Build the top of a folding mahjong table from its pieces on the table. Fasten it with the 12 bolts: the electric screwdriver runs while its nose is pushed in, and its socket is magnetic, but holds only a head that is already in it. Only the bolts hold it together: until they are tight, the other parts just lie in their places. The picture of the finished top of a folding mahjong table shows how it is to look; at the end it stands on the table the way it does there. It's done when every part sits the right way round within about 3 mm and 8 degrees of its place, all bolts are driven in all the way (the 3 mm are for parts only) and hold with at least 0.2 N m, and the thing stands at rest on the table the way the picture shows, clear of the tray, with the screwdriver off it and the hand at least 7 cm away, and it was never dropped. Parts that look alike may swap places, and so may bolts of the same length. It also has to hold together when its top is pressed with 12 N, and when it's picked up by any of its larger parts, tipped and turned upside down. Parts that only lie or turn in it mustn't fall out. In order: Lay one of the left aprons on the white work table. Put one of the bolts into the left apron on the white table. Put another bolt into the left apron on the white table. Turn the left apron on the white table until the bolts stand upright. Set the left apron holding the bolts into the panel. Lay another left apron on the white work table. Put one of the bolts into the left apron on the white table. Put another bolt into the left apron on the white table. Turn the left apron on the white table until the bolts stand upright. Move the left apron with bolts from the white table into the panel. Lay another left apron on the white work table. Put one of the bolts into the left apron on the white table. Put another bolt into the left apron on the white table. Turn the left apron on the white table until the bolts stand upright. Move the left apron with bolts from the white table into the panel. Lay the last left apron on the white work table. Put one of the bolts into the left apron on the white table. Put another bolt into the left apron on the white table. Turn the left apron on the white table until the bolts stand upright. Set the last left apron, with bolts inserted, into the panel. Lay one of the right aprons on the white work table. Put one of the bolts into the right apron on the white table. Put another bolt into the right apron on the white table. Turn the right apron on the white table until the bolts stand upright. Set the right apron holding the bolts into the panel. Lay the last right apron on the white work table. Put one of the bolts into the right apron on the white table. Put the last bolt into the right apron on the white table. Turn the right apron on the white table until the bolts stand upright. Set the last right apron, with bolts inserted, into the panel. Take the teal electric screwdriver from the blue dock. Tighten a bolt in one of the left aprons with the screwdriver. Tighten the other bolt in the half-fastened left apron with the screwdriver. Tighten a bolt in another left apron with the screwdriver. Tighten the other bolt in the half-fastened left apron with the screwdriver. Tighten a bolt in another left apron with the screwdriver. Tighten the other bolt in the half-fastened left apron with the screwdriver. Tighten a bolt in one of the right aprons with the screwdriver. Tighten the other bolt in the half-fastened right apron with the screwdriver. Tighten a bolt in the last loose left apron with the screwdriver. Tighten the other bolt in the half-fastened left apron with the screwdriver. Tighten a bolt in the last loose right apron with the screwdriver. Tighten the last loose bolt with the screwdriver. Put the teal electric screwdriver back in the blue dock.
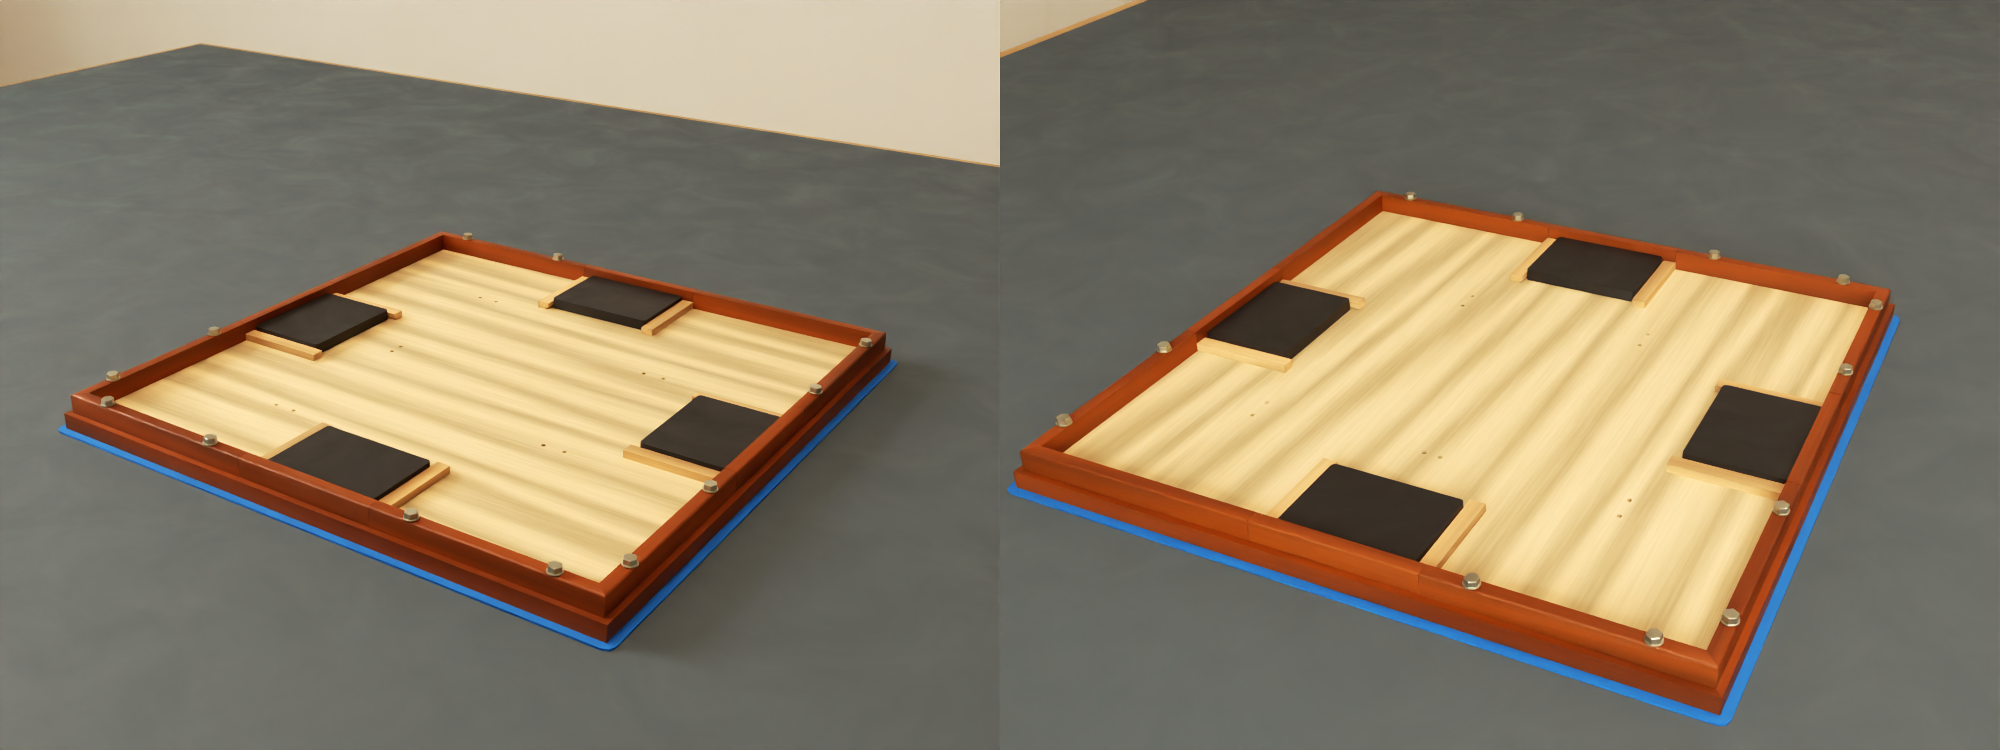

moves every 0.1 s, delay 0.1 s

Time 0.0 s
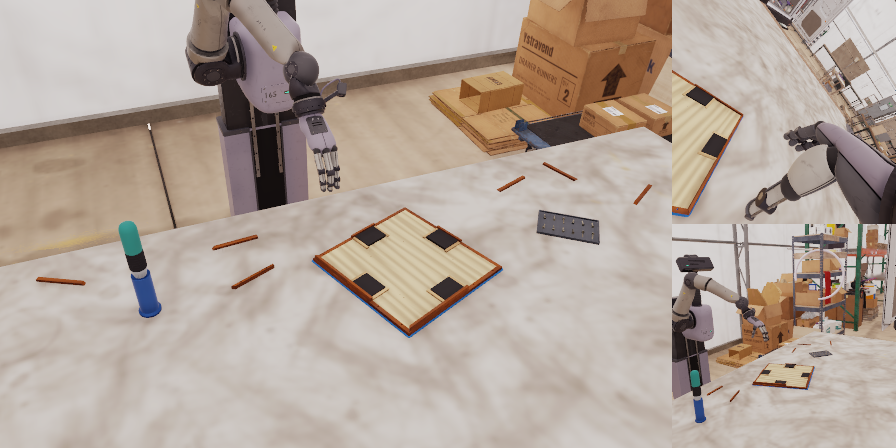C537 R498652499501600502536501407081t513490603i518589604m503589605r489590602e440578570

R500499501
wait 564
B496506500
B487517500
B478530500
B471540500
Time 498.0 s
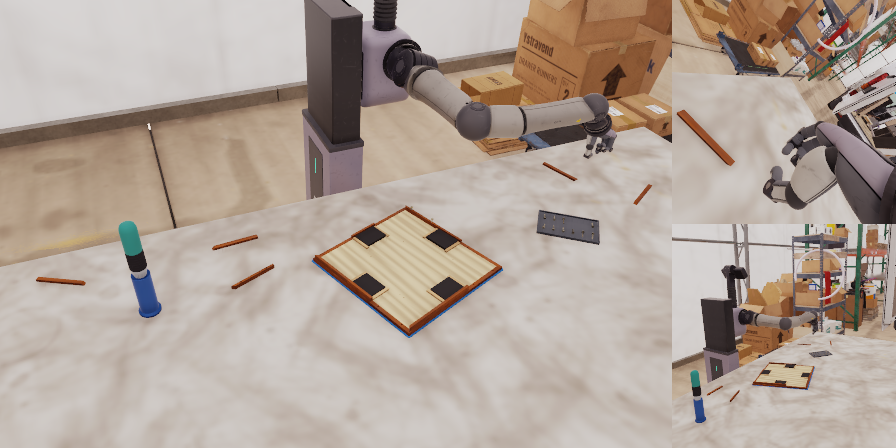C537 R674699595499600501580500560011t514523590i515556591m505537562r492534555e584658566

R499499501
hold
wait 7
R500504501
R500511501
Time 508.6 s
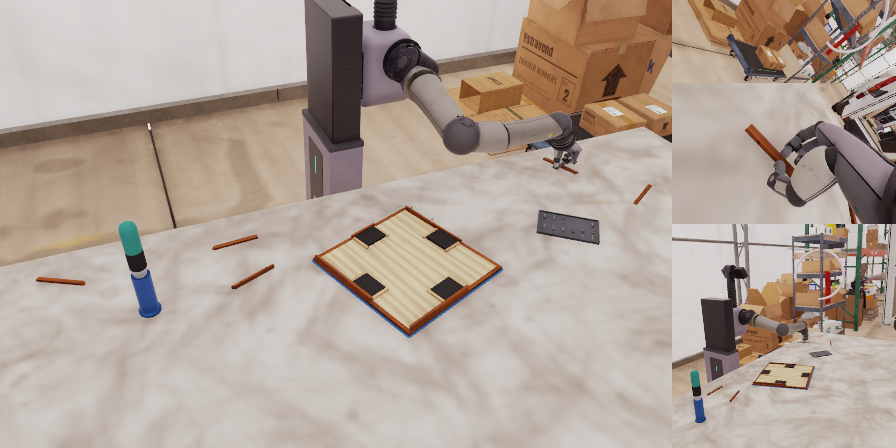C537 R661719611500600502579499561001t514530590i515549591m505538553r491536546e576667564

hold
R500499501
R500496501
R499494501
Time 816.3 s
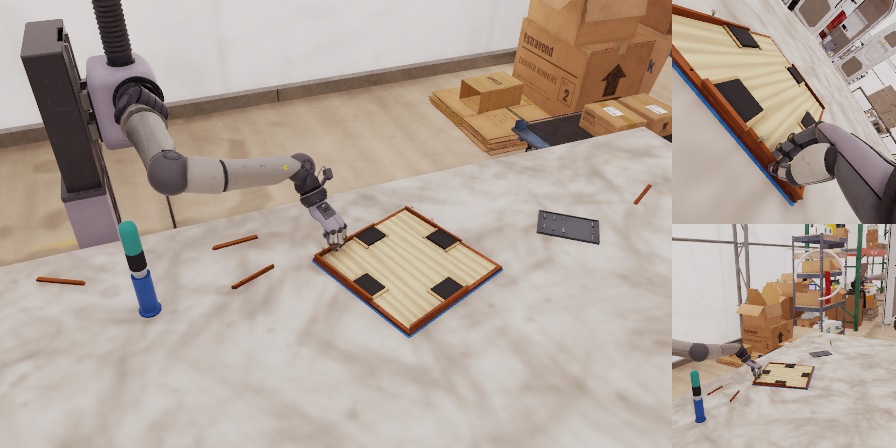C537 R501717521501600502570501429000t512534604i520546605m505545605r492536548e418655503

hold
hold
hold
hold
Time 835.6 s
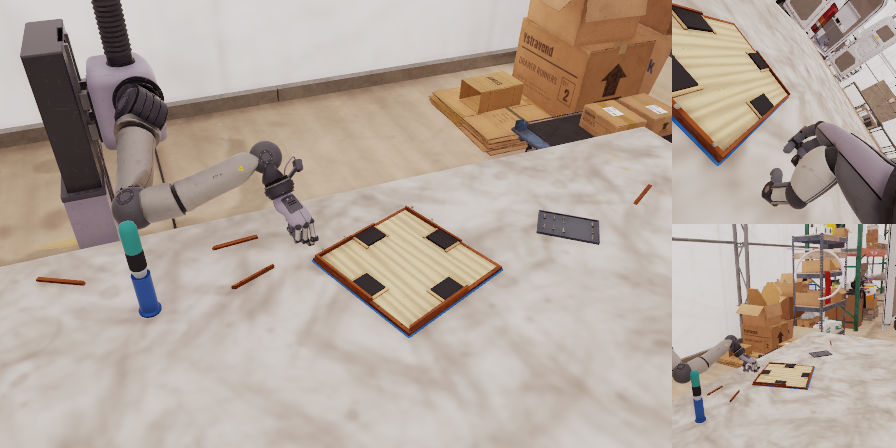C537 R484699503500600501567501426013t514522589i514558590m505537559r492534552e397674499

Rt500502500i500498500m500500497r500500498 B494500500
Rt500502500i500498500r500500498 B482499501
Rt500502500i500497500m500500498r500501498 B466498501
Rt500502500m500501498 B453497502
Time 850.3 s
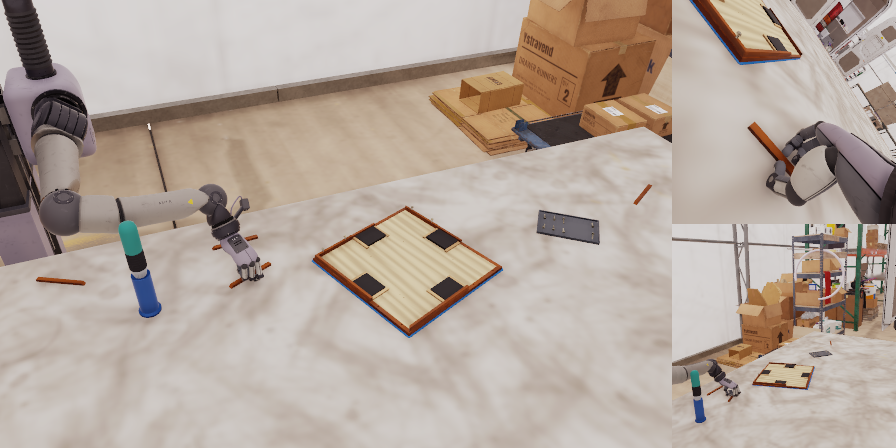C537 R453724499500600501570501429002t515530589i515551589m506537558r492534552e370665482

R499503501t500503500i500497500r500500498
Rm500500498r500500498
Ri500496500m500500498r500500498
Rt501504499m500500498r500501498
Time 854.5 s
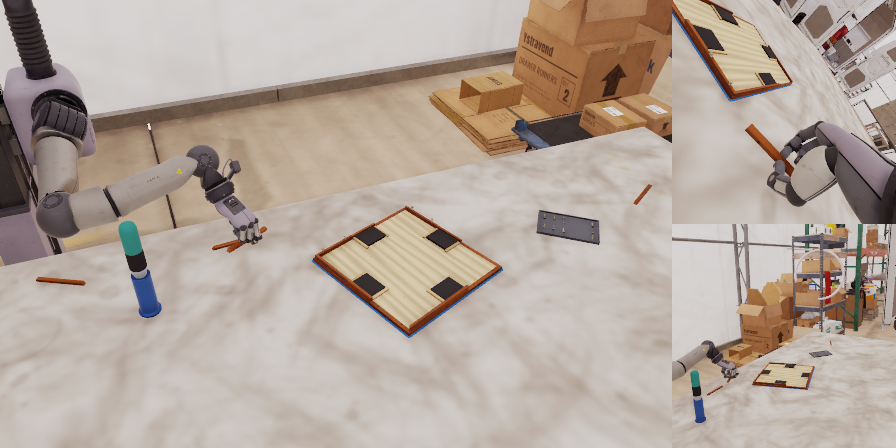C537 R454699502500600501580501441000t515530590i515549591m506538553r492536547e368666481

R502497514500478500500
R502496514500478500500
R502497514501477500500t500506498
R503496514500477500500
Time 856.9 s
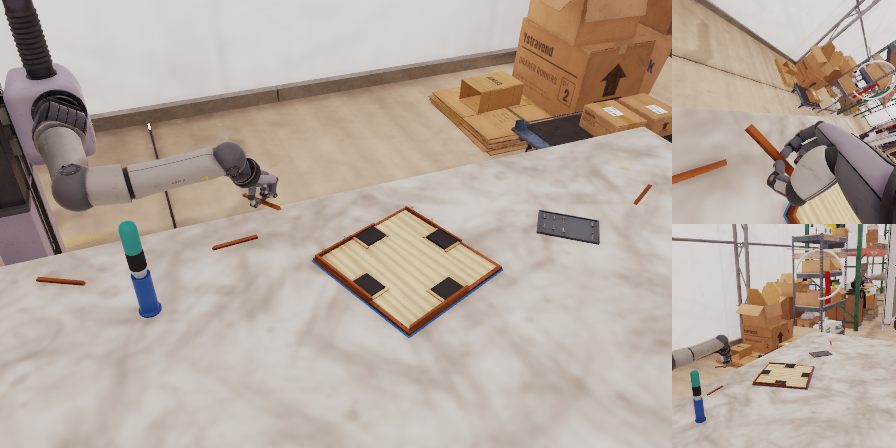C537 R460693530499600501554500584000t515530590i515549591m506538553r492536547e379651485

R503497514500478500500
R503497514500478500500
R502497514500478500500
R502497513501481499500
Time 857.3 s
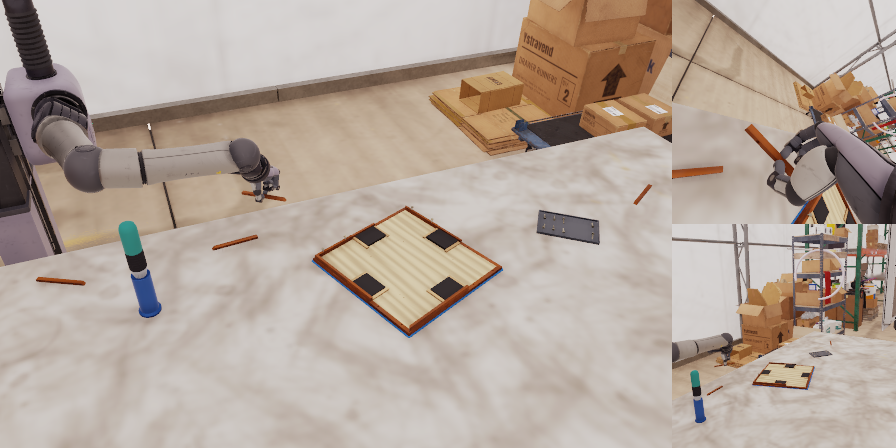C537 R461692535499600501527500596000t515530590i515549591m506538553r492536547e387642492

R501497511501484499500
R501498508500488500500
R500498505500492500500
hold
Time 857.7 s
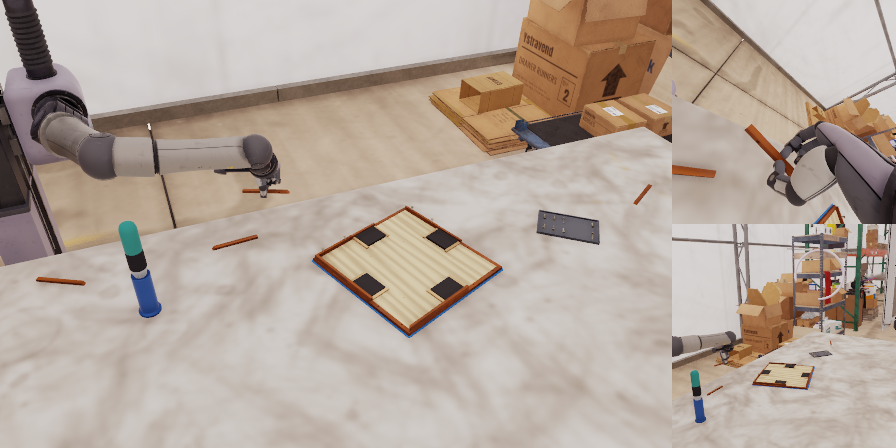C537 R462692539499600501509499600000t515530590i515548591m506538553r492536547e391640496

hold
hold
hold
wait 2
B501500500
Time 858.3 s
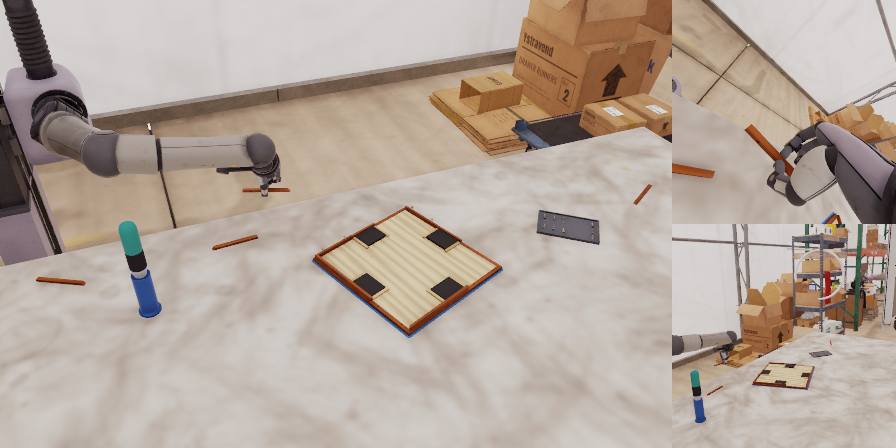C537 R462692539499600502507498600000t515530590i515548591m506538553r492536547e392640496

B504500500
B508500500
B513500500
B517500500
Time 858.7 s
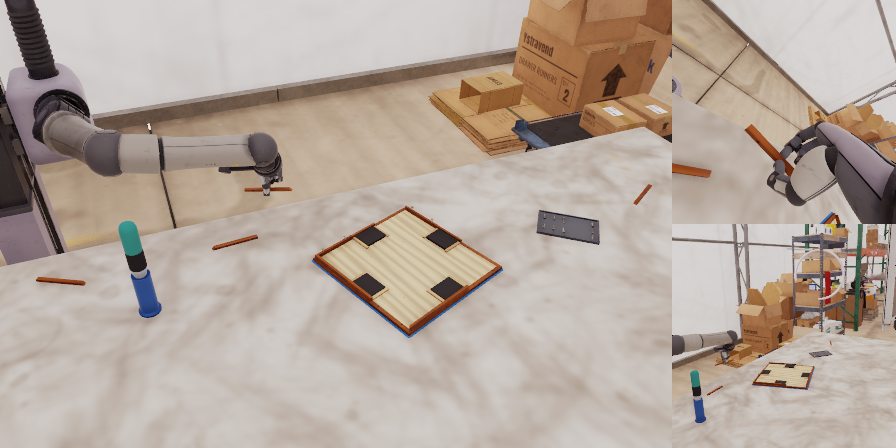C537 R464691540499600502507498600000t515530590i515548591m506538553r492536547e393640497

B522500500
B526500500
B531500500
B535500500
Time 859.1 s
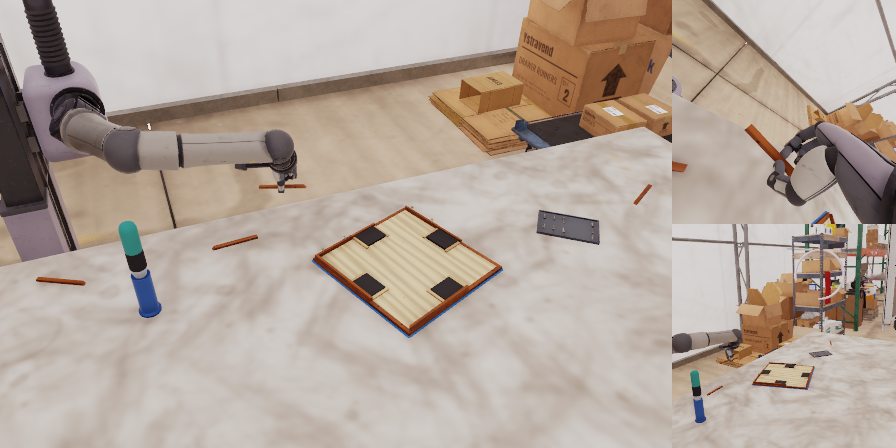C537 R473691543499600502507498600000t515530590i515548591m506538553r492536547e401640500

B539500500
B543500500
B547500500
B550500500
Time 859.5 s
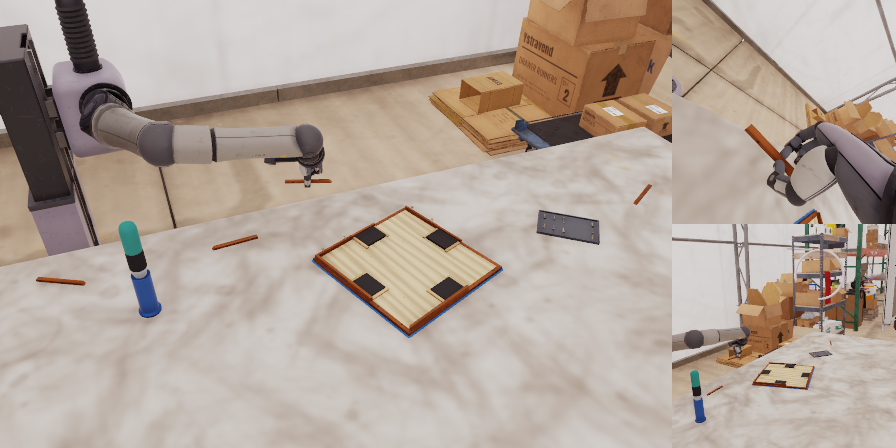C537 R488691549499600502507498600000t515530590i515548591m506538553r492536547e416640506

B554500500
B557499499
B560499499
B563500500
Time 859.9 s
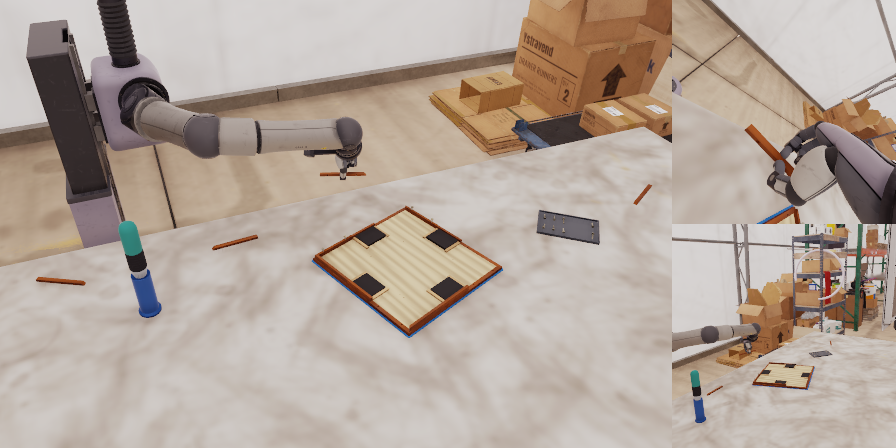C537 R513691559499600502507498600000t515530590i515548591m506538553r492536547e443640516

B566500500
B568500500
R500500501 B570500500
B572500500
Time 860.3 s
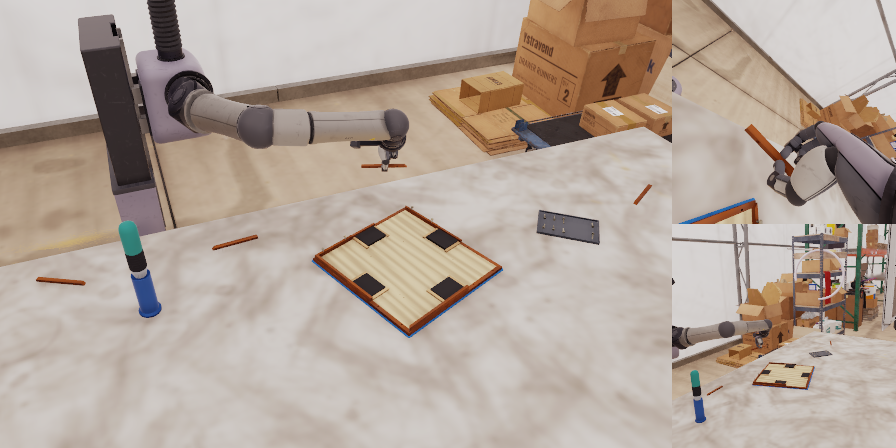C537 R540692569499600502507498600000t515530590i515548591m506538553r492536547e469640527

B574500500
B575500500
B576500500
B577499500
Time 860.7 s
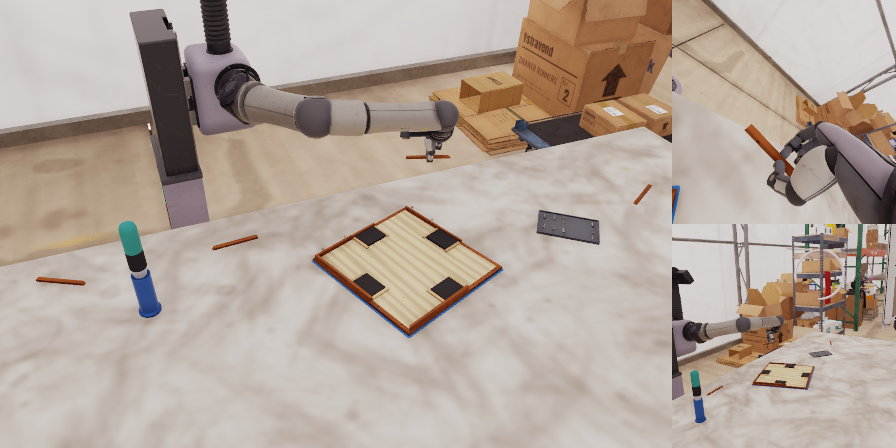C537 R569692581499600502507498600000t515530590i515548591m506538553r492536547e499640538

B578499499
B578500499
Rt500505498 B578500500
B578500500
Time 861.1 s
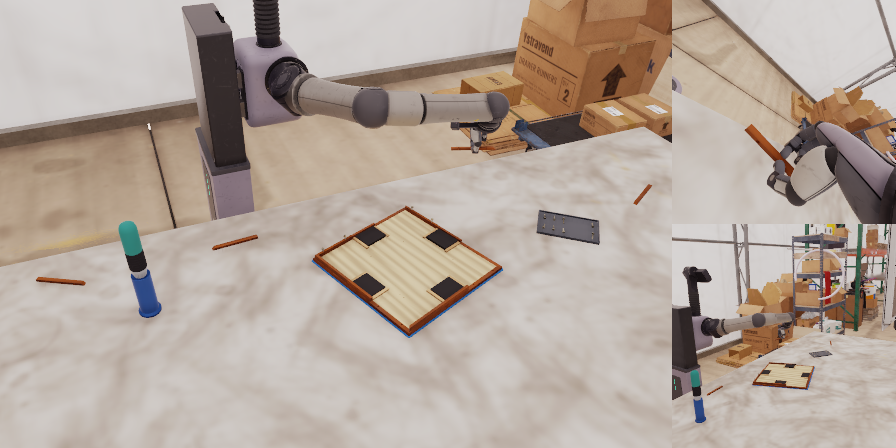C537 R596692591499600502507498600000t515530590i515548591m506538553r492536547e522640547

B577500500
B576500500
B575500500
B574500500
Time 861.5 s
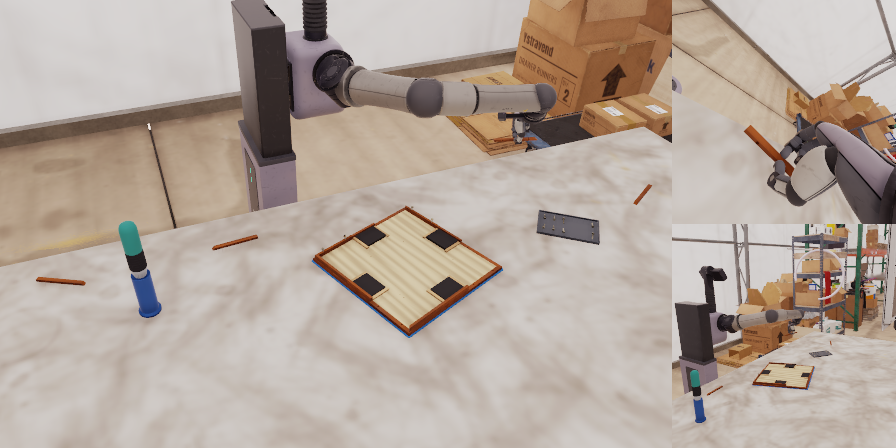C537 R626692603499600502507498600000t515530590i515549591m506538553r492536547e552640559

B573500500
B571499500
B569499499
B566500499
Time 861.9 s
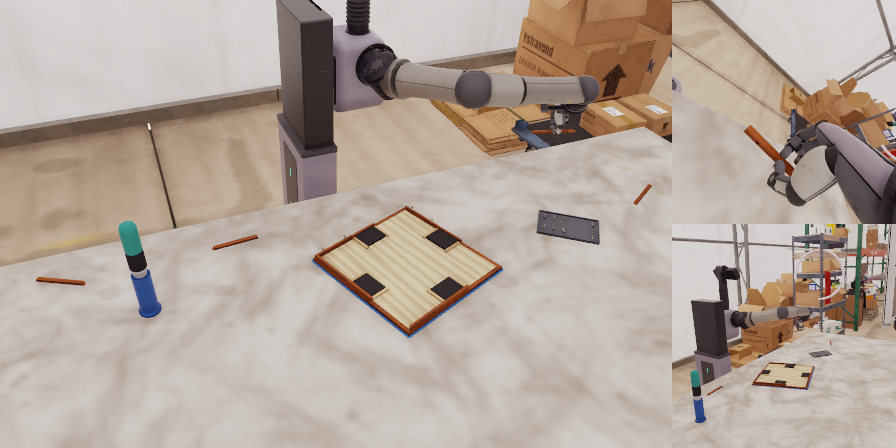C537 R658692615499600502507498600000t515530590i515549591m506538553r492536547e587640573

B563500500
B560500500
B558500500
B555500500
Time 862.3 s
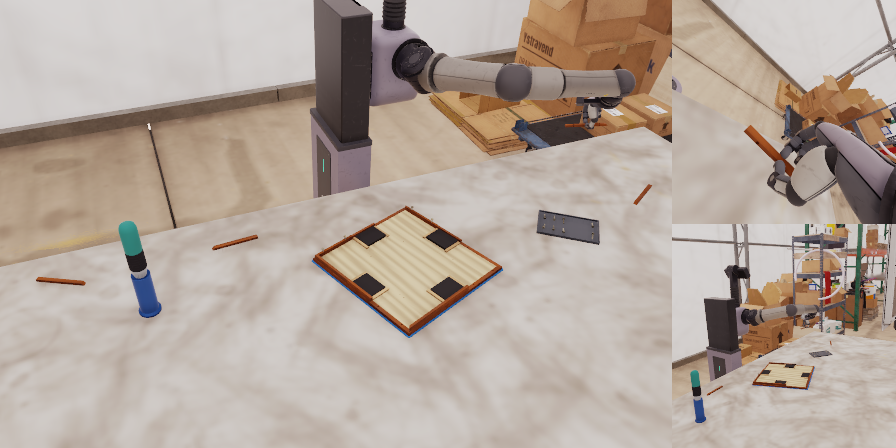C537 R682692625499600502507498600000t515530590i515549591m506538553r492536547e611640582

B551500500
B547500500
B543500500
B540500500
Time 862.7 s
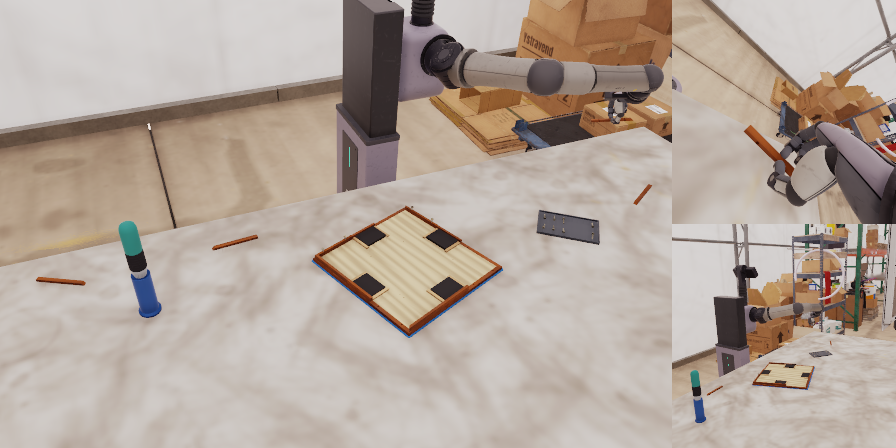C537 R701692632499600502507499600000t515530590i515549591m506538553r492536547e630640590

B536500500
B532500500
B527500500
B522500500
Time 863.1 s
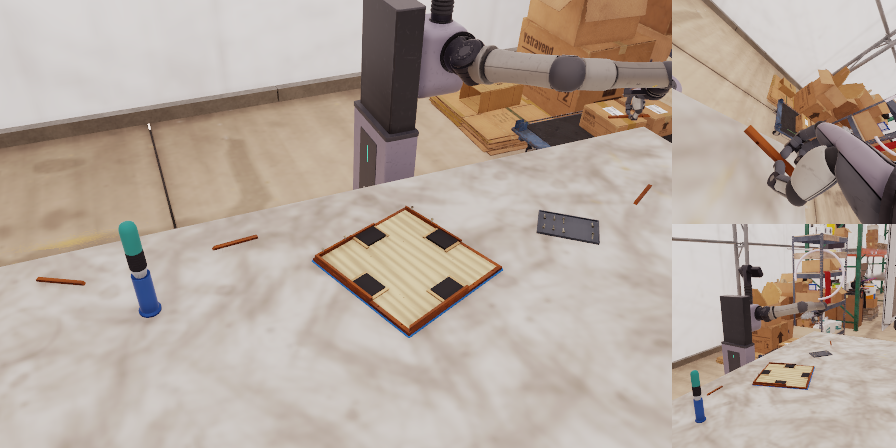C537 R714692637499600502507499600000t515530590i515549591m506538553r492536547e643640595

B518500500
B514500500
B509500500
hold
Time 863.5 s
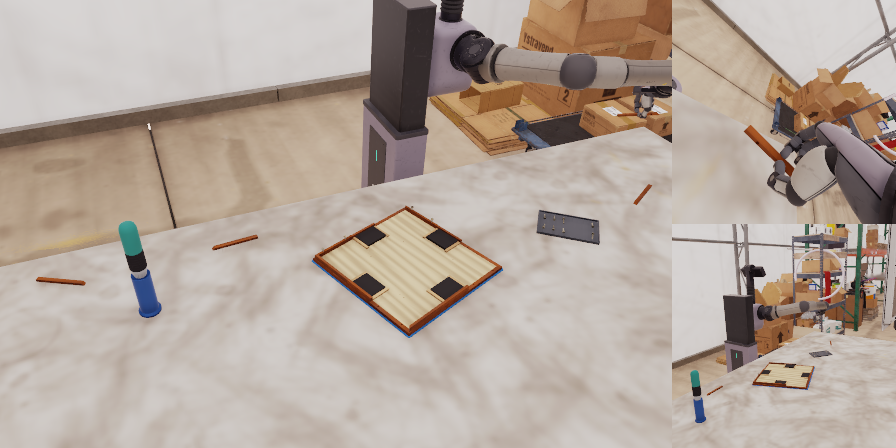C537 R719692639499600502507498600000t515530590i515549591m506538553r492536547e648640597

hold
hold
hold
hold
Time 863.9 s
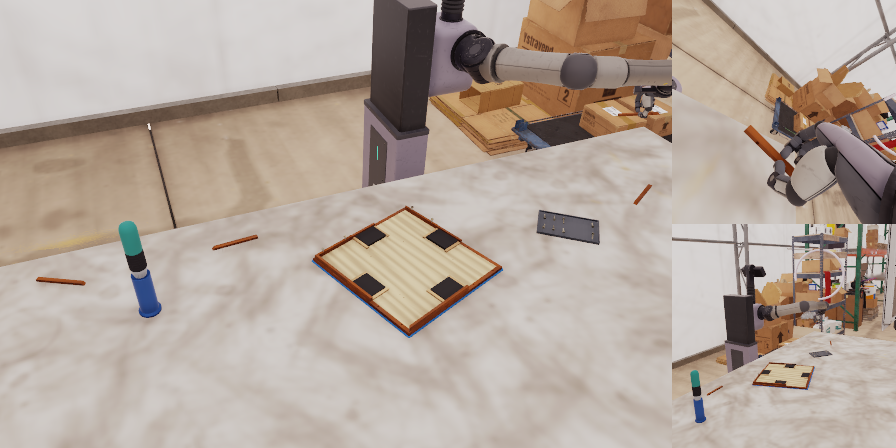C537 R719692639499600502507498600000t515530590i515549591m506538553r492536547e649640597

hold
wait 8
R499501501
R500505501
R501513501
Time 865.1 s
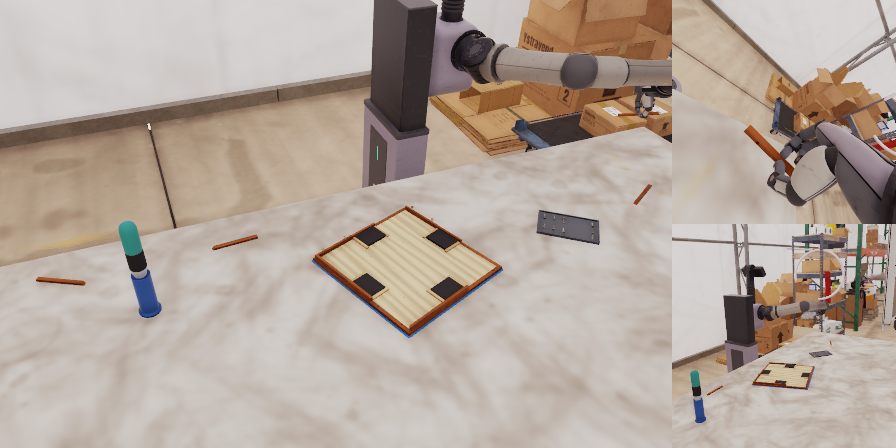C537 R719692639499600502507498600000t515530590i515549591m506538553r492536547e649640597

R503525501
R505535501
R506542500
R506544501t501506497
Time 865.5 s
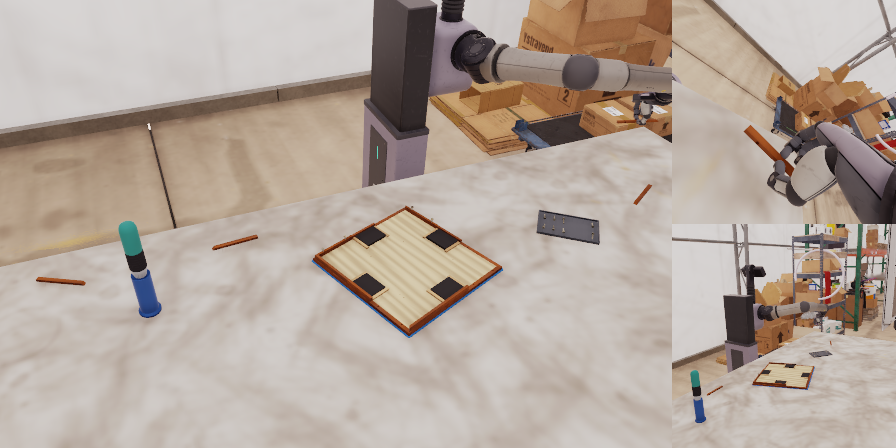C537 R720699640499600502507498600000t515530590i515549591m506538553r492536547e651641598

R506544501499499500500
R505540502
R503531502
R501522501
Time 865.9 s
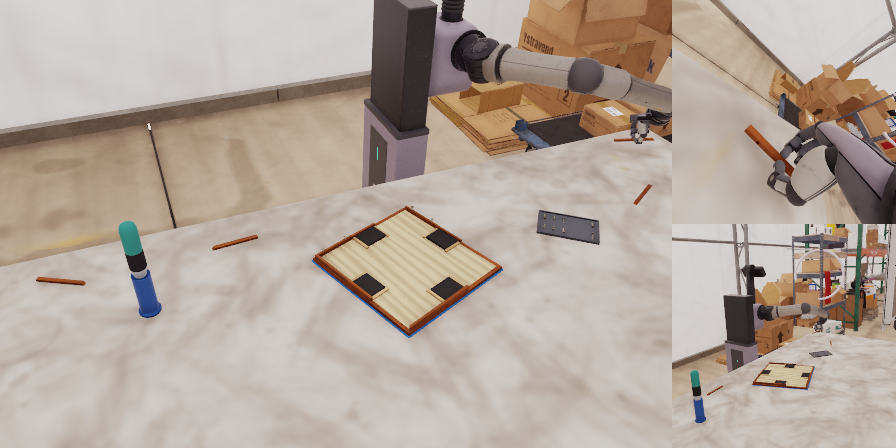C537 R723716640499600501507499600000t515531590i515549591m506538553r492536547e657646604

R499513501
R499508500
R499504501
hold
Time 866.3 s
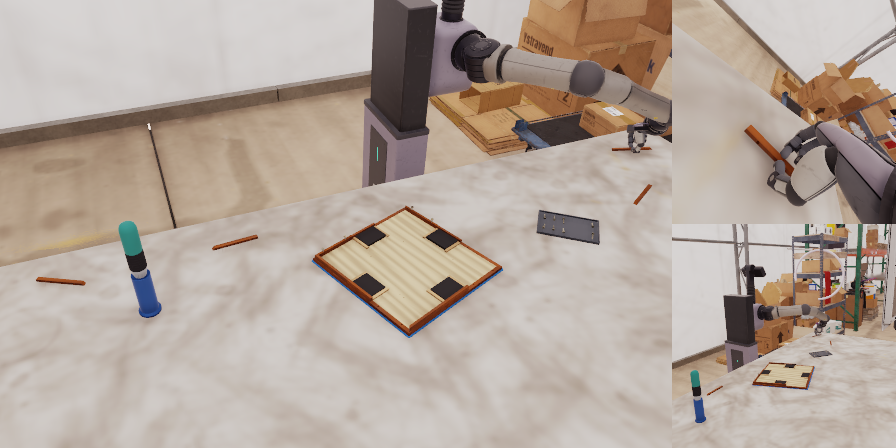C537 R723721640499600501507499600000t515531590i515549591m506538553r492536547e657648604

R499501501
Rt501504498i501496498
Rt500501500i500499500
Rt500499500i500501500
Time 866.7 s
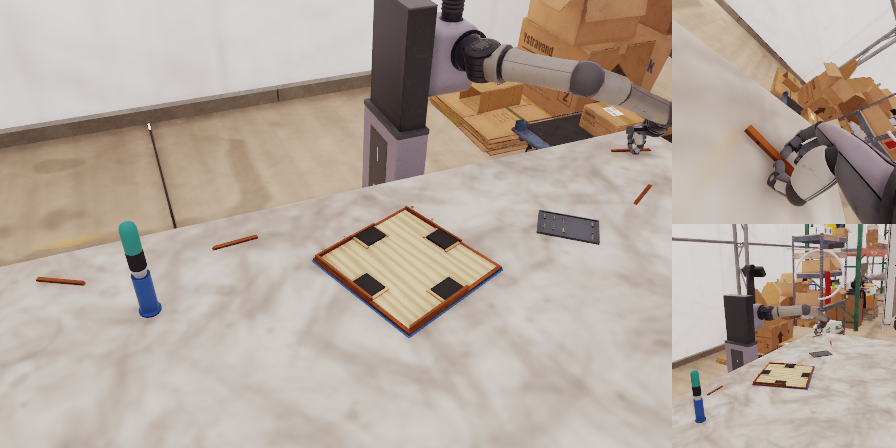C537 R723722640499600501507499600000t515530590i515549591m506538553r492536547e657648604

Rt500497500i500503500
hold
Rm500500501r500499501
Rt500495500i499504500m500499505r500499504
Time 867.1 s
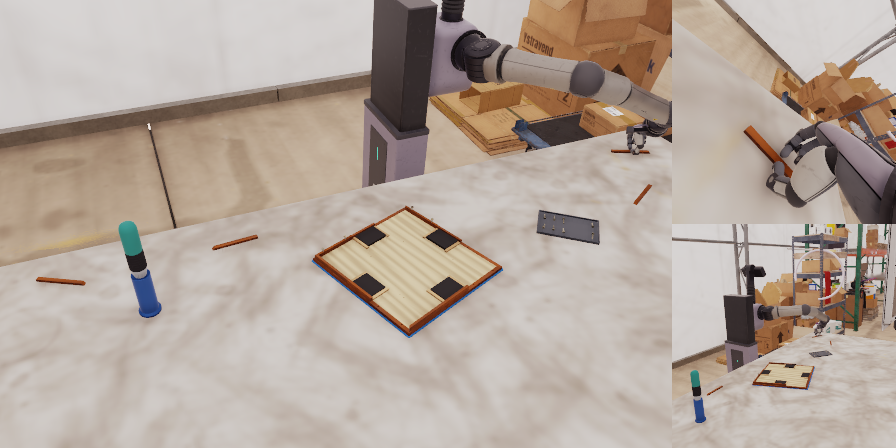C537 R723722640499600501507499600004t515528590i515551591m506538553r492536547e657648604

Rm500498506r500498505
Rm500499506r500499505
Ri500502501m500500505r500499504
Rr500500503
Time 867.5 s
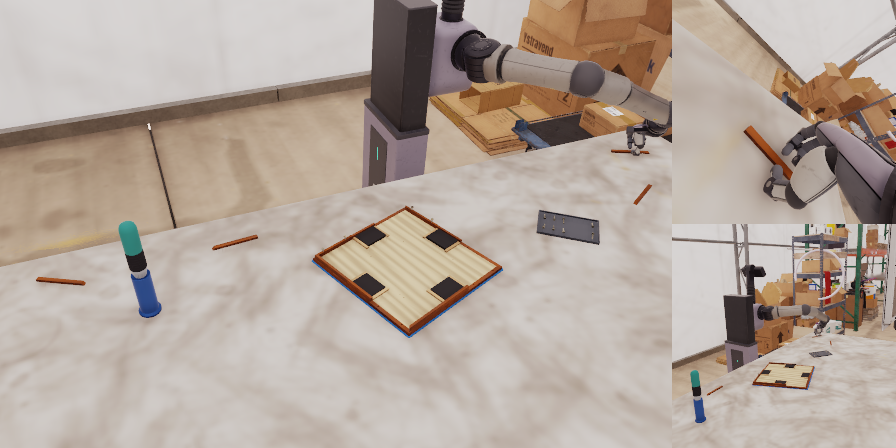C537 R723722640499600501507499600009t515524590i515555591m506536559r492534553e657648604

hold
Rr500500501
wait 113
R499497500
R499491500
R499481500
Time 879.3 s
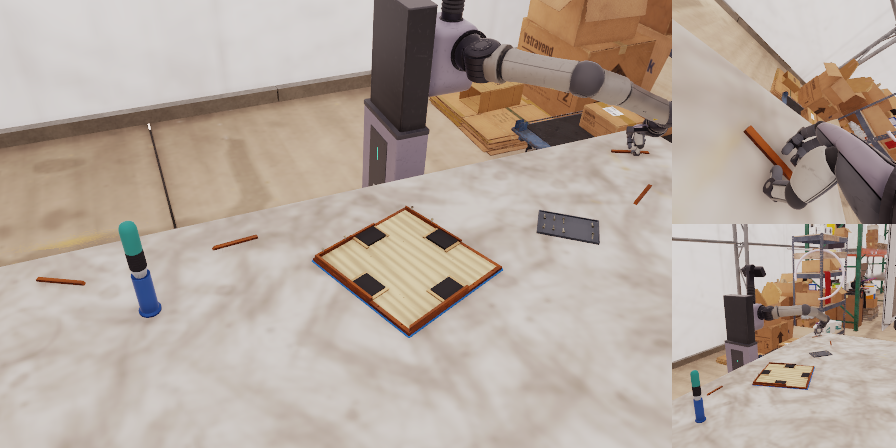C537 R723722640499600501507499600010t515523590i515556592m506537562r492534555e657648604

R499465500
R499452502
R497447507500501501500
R495452516500502502500
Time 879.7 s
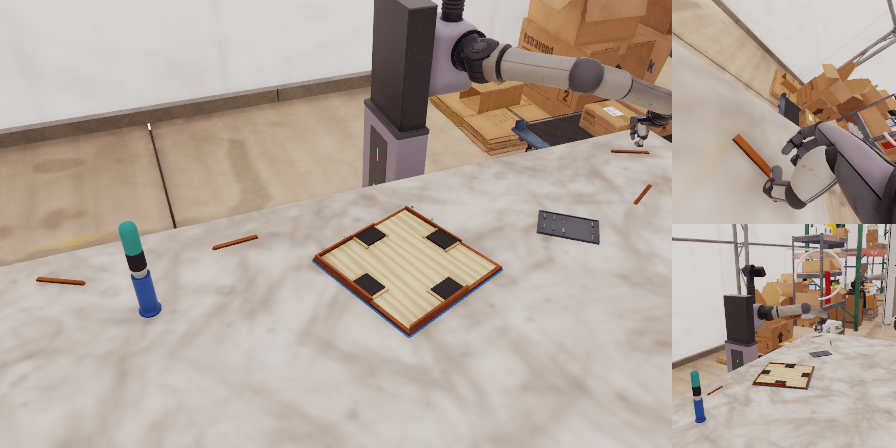C537 R723710640499600501507499600010t515523590i515556592m506537562r492534555e654643602

R491467533501505504500
R487483548501507506500e501490504
R484494558501508508500
R483498562502509509500
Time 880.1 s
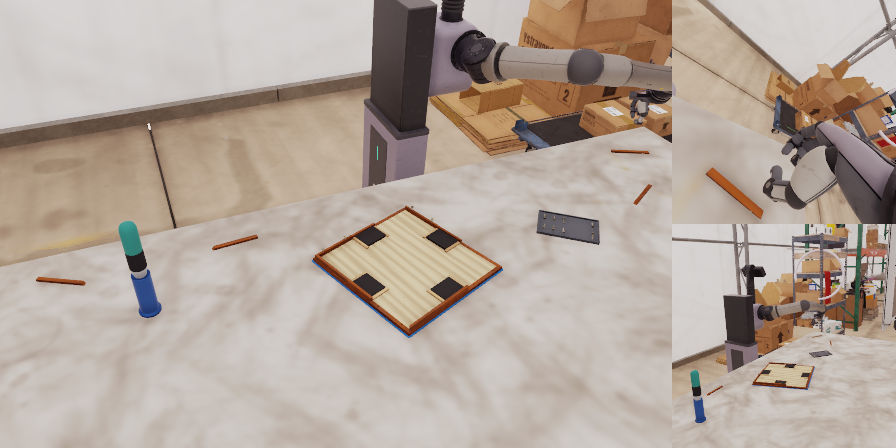C537 R719699652494600502513499599010t515523590i515556592m506537562r492534555e654638603

R482499563502509508500
R482499563502509508500
R482499563502509508500
R482500558503509508500t500504500i500496500
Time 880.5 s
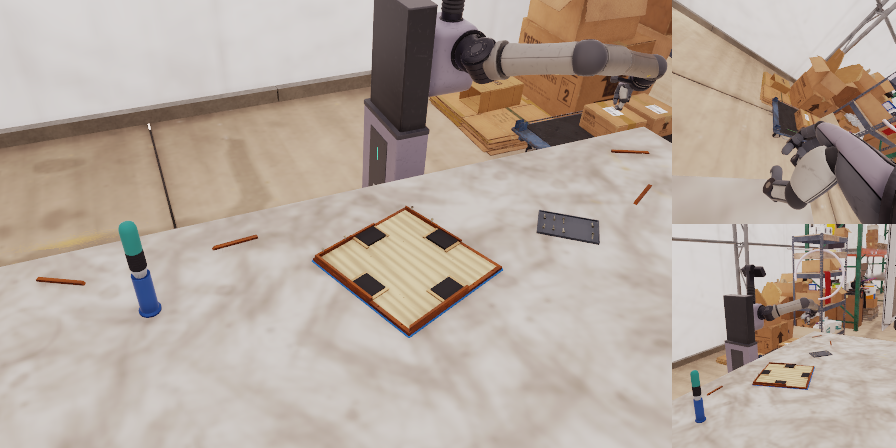C537 R713699673484599504523500597010t515523590i515556592m506537562r492534555e658633610

R480500540503510507500t500502499i500497499
R478500515502510505500t500505499i500495498m500500498r500500498
R476499483501510502500t500506498i501494497m500500497
R475499458501509501500r500500497e467505455
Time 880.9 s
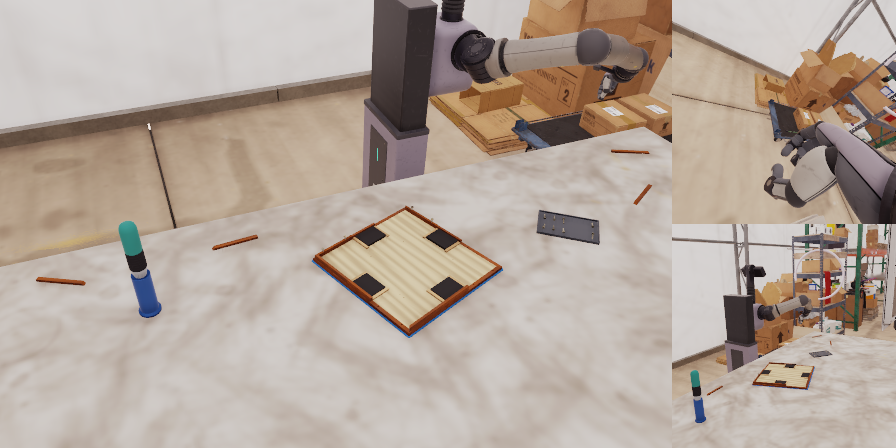C537 R707699685477597508533500594006t515526590i515552591m506537561r492534555e659631613

R473498444501509500500t500504499m500500497
R473498443500509500500i500498500r500500498
R477499454500507500500t500496502i499504503m500499503r500500503e456534455
R482499465500505501500m500500505e464548465
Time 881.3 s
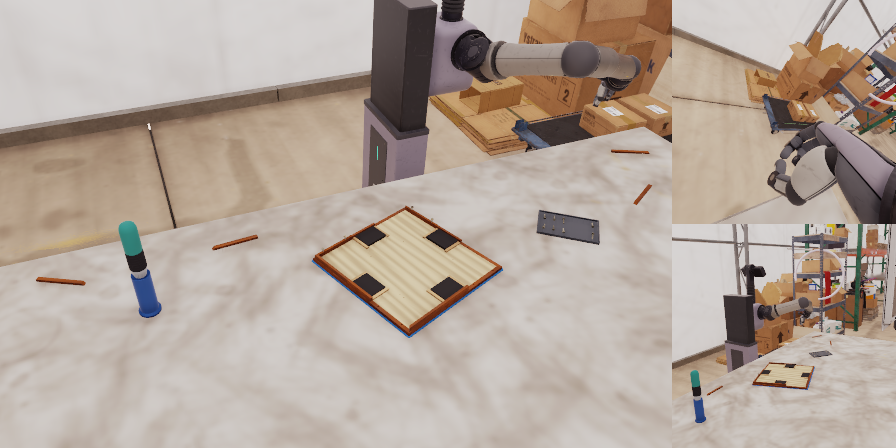C537 R698699669478597512544499590000t515532588i516547589m506537558r492534552e646634596

R486500472499504501500e469574472
R488500476499503501500e473589483
R486500471499505500500
R481501458499507500500e461575498
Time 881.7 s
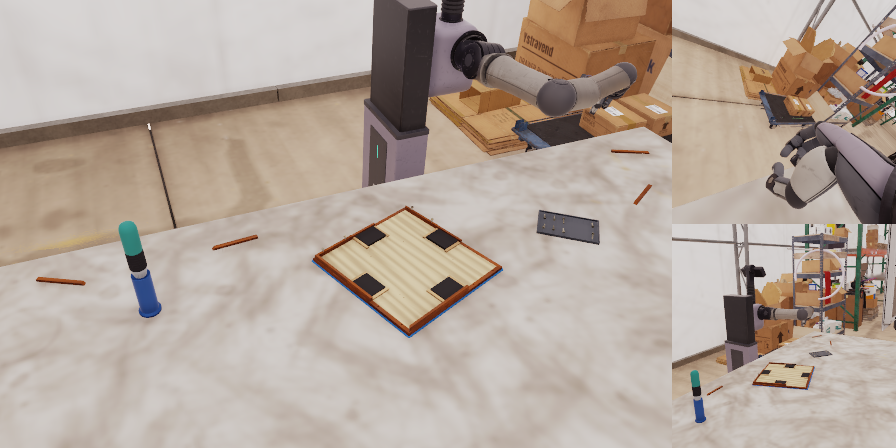C537 R693698658478597514549499587004t515527590i515552592m506537562r492534555e634656585

R477501444499510501500e451552497
R474501437498510501500
R473500436498510501500
R473500437498510501500
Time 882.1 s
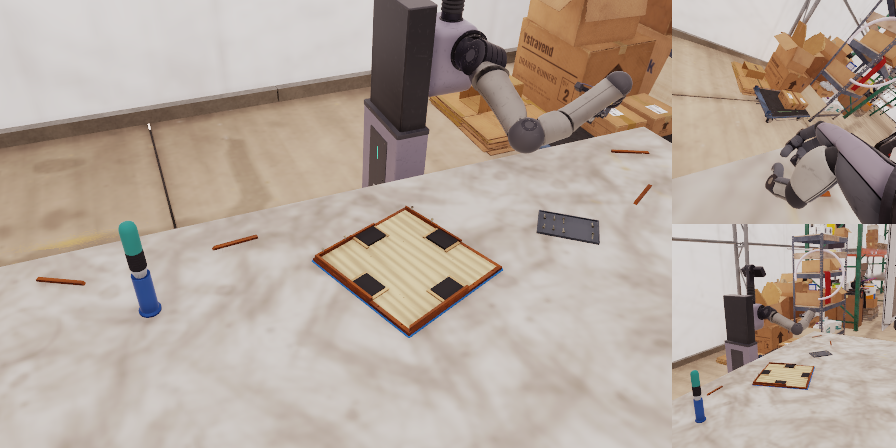C537 R685699639480597516558498581005t515527590i515552592m506537562r492534555e615682584

R473500437498510501500
R473500438499510501500
R473500438499510501500
R473501438499509501500e468502502
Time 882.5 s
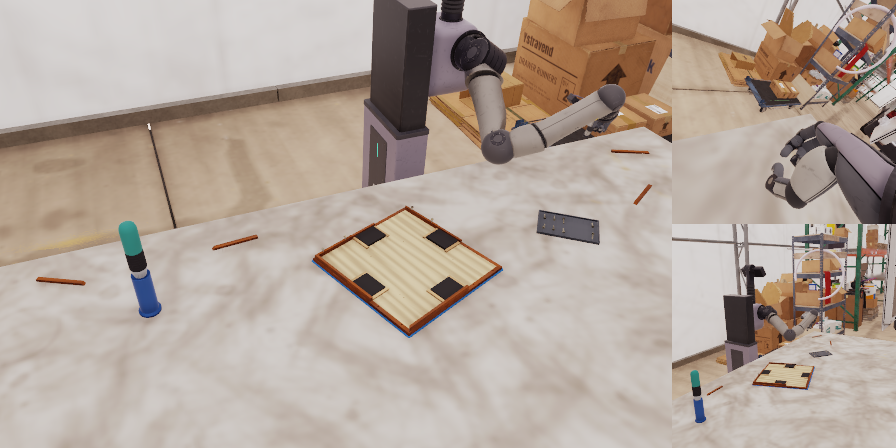C537 R677699618482597518568499574005t515527590i515552592m506537562r492534555e602688586

R473501439499509501500e467492499
R473500439499509501500e469486497
R472499439499510501500e471482496
R473499439499510500500e475482496
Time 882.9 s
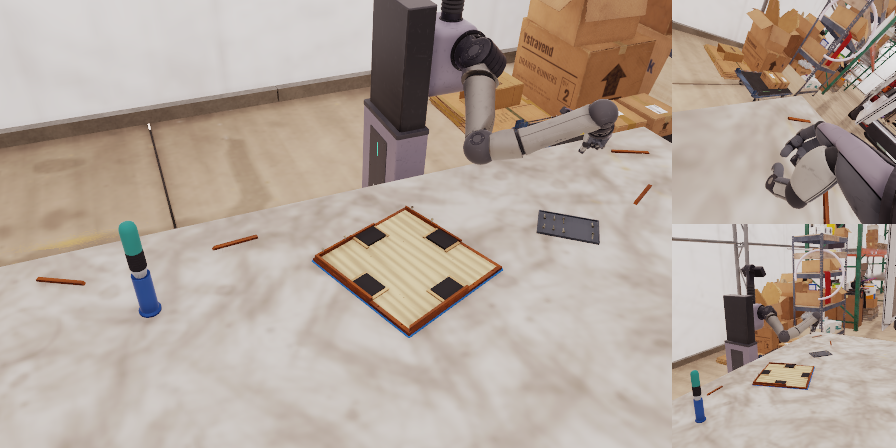C537 R668699597484597520576499565005t515527590i515552592m506537562r492534555e591685585

R473499440499510500500
R474499440499509500500
R474499441499509501500e490482495
R474500441499509501500
